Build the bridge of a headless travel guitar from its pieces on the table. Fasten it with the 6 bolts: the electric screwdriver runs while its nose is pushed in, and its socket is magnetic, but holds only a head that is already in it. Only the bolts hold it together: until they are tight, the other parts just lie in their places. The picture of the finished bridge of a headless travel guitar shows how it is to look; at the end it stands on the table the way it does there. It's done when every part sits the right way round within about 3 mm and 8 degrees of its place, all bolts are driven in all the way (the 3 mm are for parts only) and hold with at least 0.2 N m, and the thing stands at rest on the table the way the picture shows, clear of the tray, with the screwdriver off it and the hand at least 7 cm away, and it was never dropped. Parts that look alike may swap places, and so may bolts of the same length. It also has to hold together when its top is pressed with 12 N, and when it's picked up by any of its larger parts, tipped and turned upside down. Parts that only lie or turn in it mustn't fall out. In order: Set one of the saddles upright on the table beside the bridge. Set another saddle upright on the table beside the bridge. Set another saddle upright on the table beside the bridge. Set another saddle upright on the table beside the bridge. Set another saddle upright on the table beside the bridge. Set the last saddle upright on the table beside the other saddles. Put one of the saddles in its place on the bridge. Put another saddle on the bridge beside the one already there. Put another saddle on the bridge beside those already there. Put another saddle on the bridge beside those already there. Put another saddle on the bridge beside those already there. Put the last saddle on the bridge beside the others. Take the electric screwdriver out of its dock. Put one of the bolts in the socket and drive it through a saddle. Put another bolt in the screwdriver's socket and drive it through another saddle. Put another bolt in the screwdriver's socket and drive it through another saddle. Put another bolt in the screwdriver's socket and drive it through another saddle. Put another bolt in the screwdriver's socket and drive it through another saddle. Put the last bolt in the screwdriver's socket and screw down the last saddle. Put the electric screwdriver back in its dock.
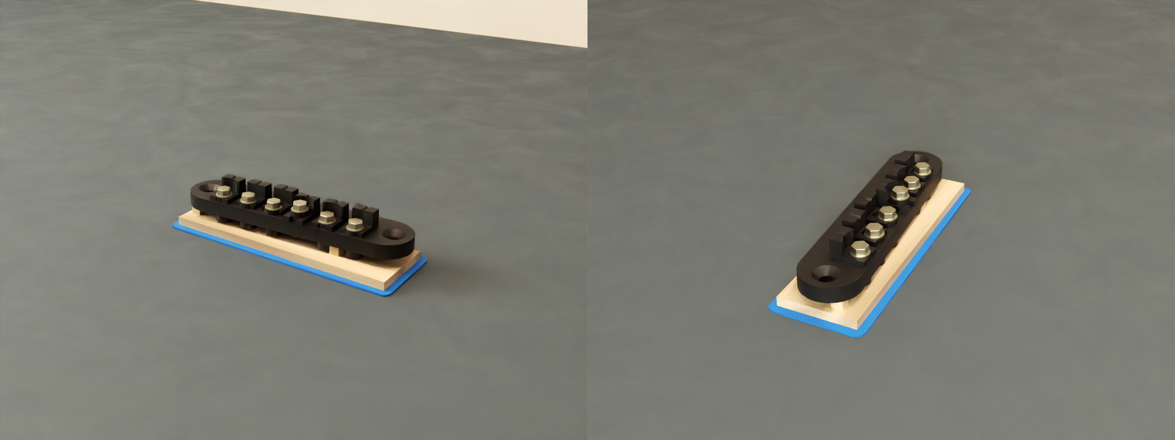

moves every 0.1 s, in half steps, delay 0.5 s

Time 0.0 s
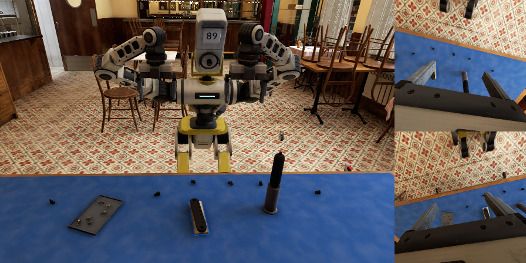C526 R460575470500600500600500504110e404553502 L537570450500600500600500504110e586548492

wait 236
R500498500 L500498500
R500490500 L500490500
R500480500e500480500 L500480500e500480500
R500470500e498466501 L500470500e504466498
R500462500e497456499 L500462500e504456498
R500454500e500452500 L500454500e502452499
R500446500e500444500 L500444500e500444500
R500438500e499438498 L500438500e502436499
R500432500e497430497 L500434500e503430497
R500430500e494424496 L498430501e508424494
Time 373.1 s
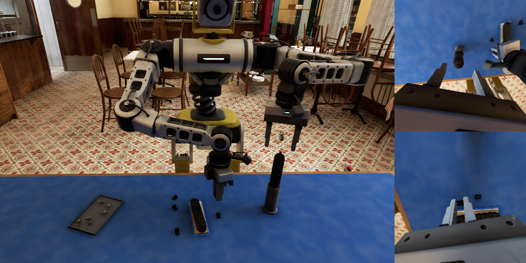C526 R515637407500600500528500404016e446573424 L558588404500600500405500530062e619539442

R479502483500580500500
R482500484500580500500
R483500486500580500500
R483502486500578500500
R486506489500572500500
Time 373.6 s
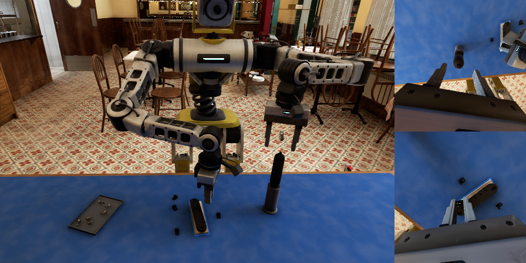C526 R507635400501600500464500407016e440573426 L558588404500600500405500530062e619539442

R491508491500560500500
R495512494500540500500
R497516497500522500500
R499518498
R500516500500502500500
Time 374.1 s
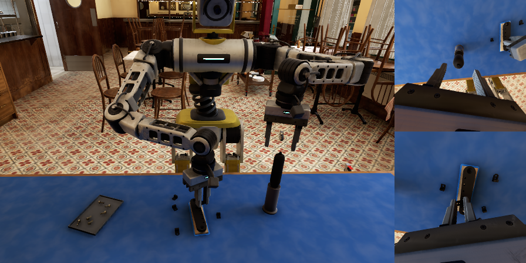C526 R502635396501600500411501455016e438576428 L558588404500600500405500530062e619539442

R500512500
R500508500
hold
hold
hold
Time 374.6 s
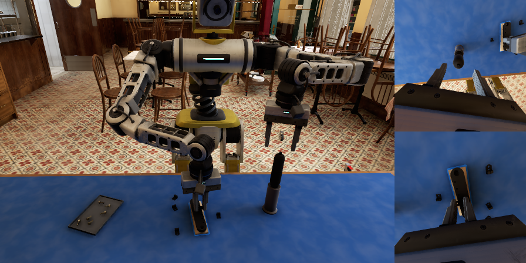C526 R501639394501600500402501481016e438579430 L558588404500600500405500530062e619539442

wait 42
R498502501
R498504501
R498506501
R498508501
R498508501
R500500500
hold
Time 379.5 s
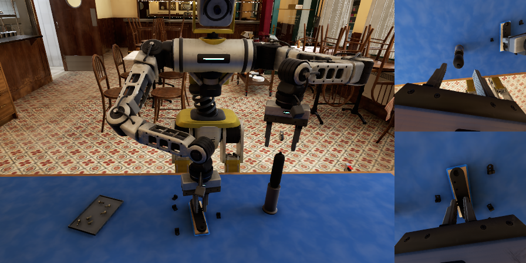C526 R501641395501600500402501481016e438580430 L558588404500600500405500530062e619539442

hold
hold
hold
hold
hold
hold
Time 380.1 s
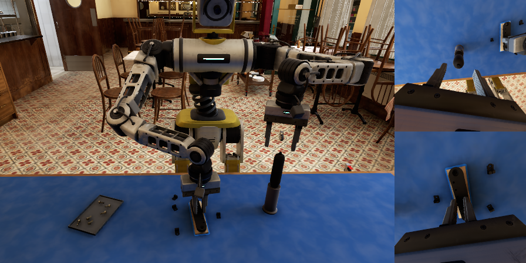C526 R501642395501600500402501481016e438580430 L558588404500600500405500530062e619539442

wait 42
R500500500500502500504
hold
hold
hold
hold
R500494500
R500486500
R501476497
R499470498500504500509
R493470494500516500500
R487476486500534500500
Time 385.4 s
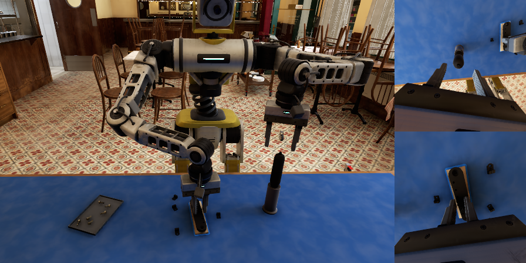C526 R501642395500600500402500482020e438580430 L558588404500600500405500530062e619539442

R477488480501556502500
R470498474500572500500
R466506469500582500500
R465510468500586500500
R466512469500586500500
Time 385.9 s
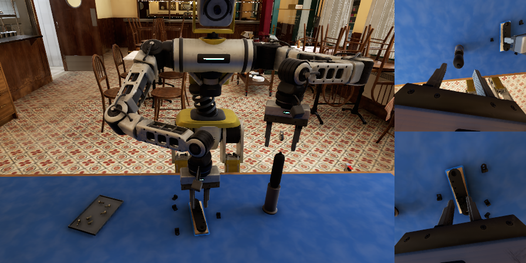C526 R500635394501600500400501490029e437578429 L558588404500600500405500530062e619539442

R466514469500586500500
R466518469500584500500
R470520472500578500500
R477522478500564500500
R484524483500546500500
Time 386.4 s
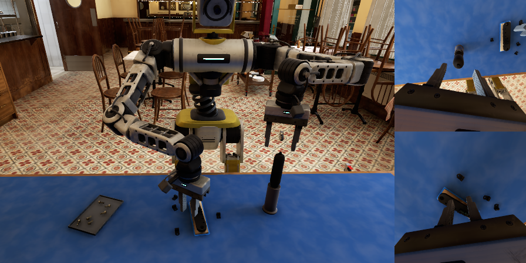C526 R492635386500600500419500558029e435579431 L558588404500600500405500530062e619539442

R491520489498524501500
R496512495498508501500
R499506498500502500500
hold
hold
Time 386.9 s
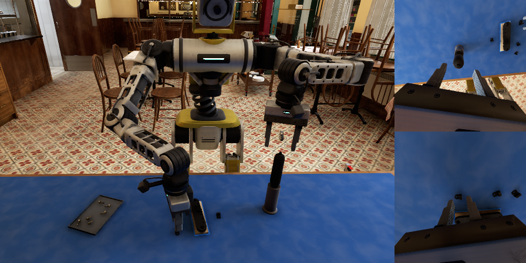C526 R484640379501600500475500597029e436582433 L558588404500600500405500530062e619539442

hold
hold
hold
hold
hold
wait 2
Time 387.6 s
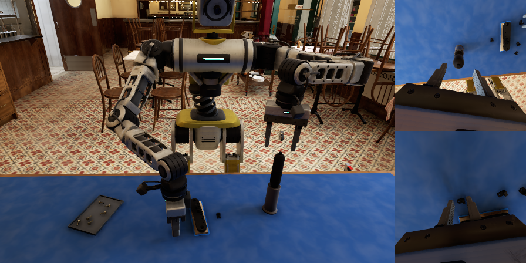C526 R483643378500600500482500598029e437583433 L558588404500600500405500530062e619539442

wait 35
R500504500
R501508502
R501510502
R502510499
R502512499
R501512502
R499510503500502500500
R500510500
R500508500
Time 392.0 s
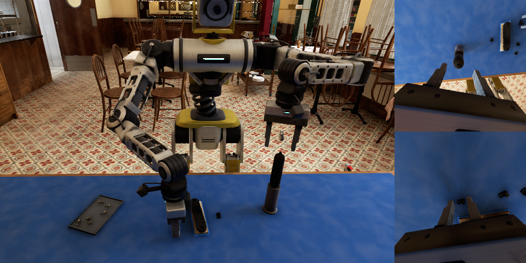C526 R483644378501600500482500598029e437583433 L558588404500600500405500530062e619539442

R500500500
hold
hold
hold
hold
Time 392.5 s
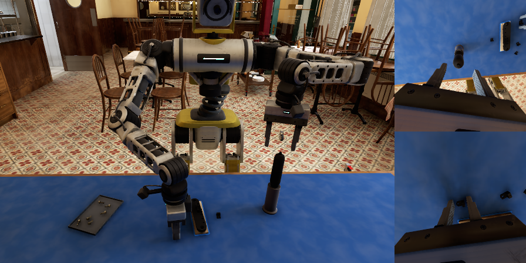C526 R483646378500600500483500598029e438584434 L558588404500600500405500530062e619539442

hold
R499500498500500500497
hold
R500500500500500500497
hold
R500500500500500500497
hold
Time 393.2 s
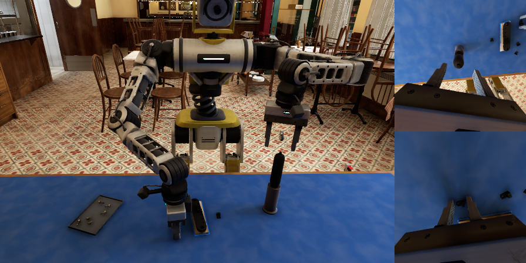C526 R483646378501600500483500598029e438584434 L558588404500600500405500530062e619539442

R500500500500500500497
hold
R500500500500500500497
R500500500500500500497
R500498500500500500497
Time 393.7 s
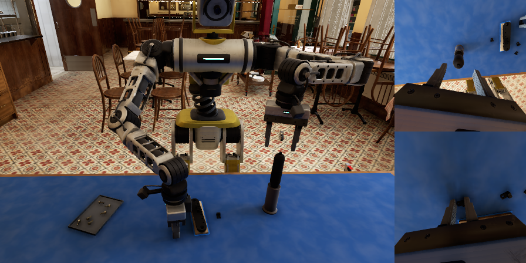C526 R483646378501600500483500598020e438584434 L558588404500600500405500530062e619539442

R500492500500500500497
R500484500500500500497
R500474500500500500497
R500472500500500500497
R500474500
R500482500500500500497
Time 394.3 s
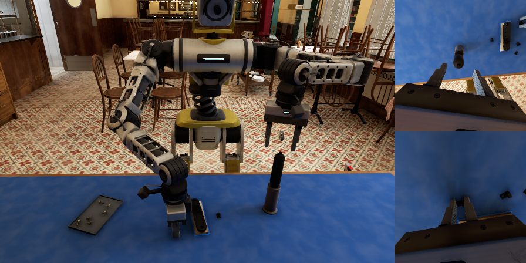C526 R483646378500600500483500598019e438584434 L558588404500600500405500530062e619539442

R500490500
hold
hold
hold
hold
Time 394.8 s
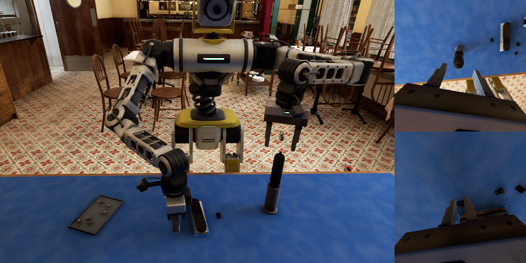C526 R483640378500600500483500598019e436582433 L558588404500600500405500530062e619539442

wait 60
R502498499500498500500
R503494501500494500500
R506490504500484500500
R513486509501466502500
R520486515501448502500
R527490521500430500500
R530494522500420500500
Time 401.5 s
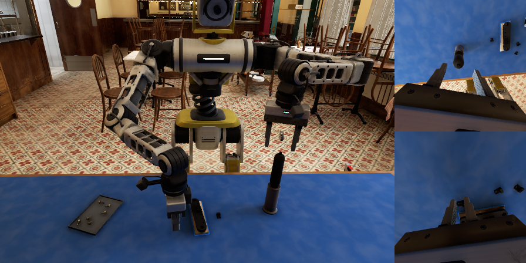C526 R483639378500600500482500598019e436582433 L558588404500600500405500530062e619539442

R532496523500416500500
R535496524502414499500
R535498524500414500500
R535500524500418500500
R532502521500422500500
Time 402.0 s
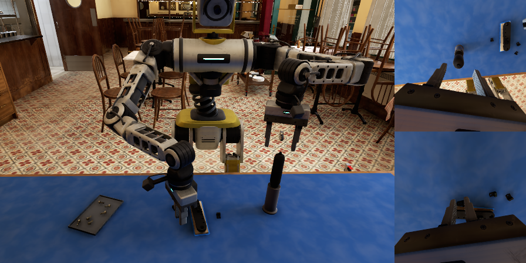C526 R488636381500600500446500584019e436580431 L558588404500600500405500530062e619539442

R527506516501432497500
R519514513502452499500
R510516508500472500500
R503518503500488500500
R500518500500496500500
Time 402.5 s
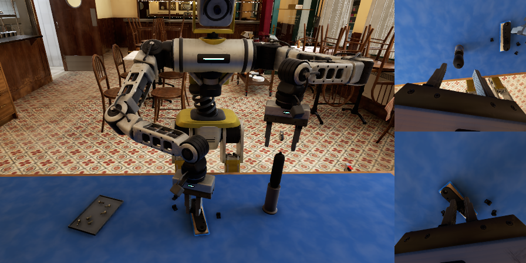C526 R497635387500600500402500521019e438577429 L558588404500600500405500530062e619539442

R500514500
R500508500
hold
hold
hold
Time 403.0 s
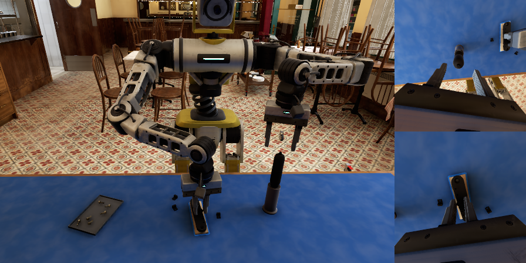C526 R501639390500600500402500482019e440577428 L558588404500600500405500530062e619539442

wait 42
R500504500
hold
R498506501
R500506500
R499506498
R500500500
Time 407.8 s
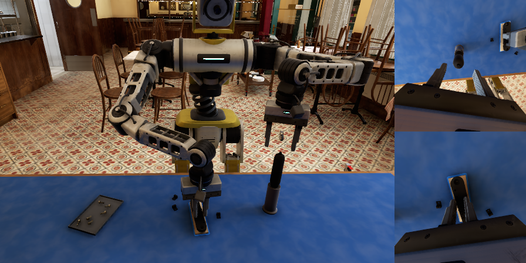C526 R501641390500600500402500481019e440578428 L558588404500600500405500530062e619539442

hold
hold
hold
hold
hold
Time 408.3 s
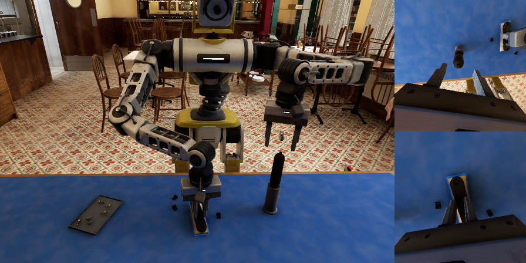C526 R501642390500600500402500481019e440578429 L558588404500600500405500530062e619539442

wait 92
R500500500500500500514
R500500500500500500505
hold
hold
R500498500
R500492500
R499484498
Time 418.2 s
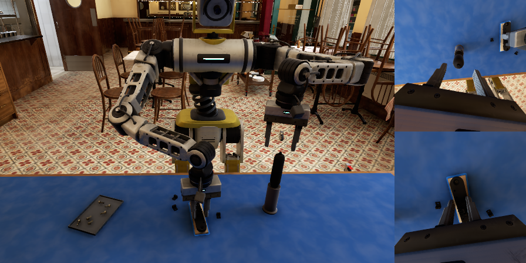C526 R501642390500600500402500481033e440578429 L558588404500600500405500530062e619539442

R500474500
R498468501500492500500
R493470499503480501500
R484478499508464503504
R477488497511446506500
R472496495512430508500
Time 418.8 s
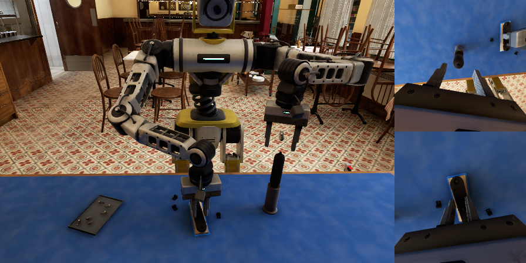C526 R501640390500600500402500481024e440578428 L558588404500600500405500530062e619539442

R472502495512422508500
R472504495511420510500
R469504494510420513500
R469506494508420514500
R469506494505420515500
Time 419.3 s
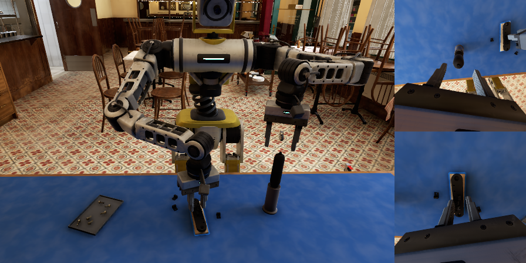C526 R498633390497600504410499456028e438573426 L558588404500600500405500530062e619539442

R470506496503420516500
R470506496500422515500
R470508496499422516500
R470508496496424515500
R472508495495424513500
